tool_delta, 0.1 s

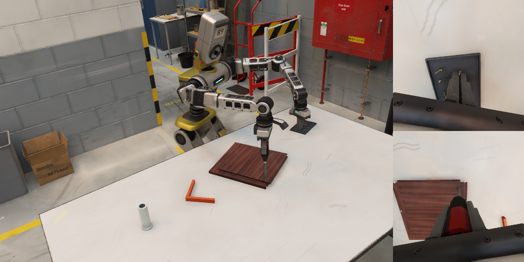R 215 789 1203, 0 100 0, -34 0 -94, 32. L 502 967 1673, 3 100 1, -48 0 88, 2. Base. Camera 982, -5 49 87, 99 11 0

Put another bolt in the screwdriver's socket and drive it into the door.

R500500501500500500468 L500499499500500500499 B500500500
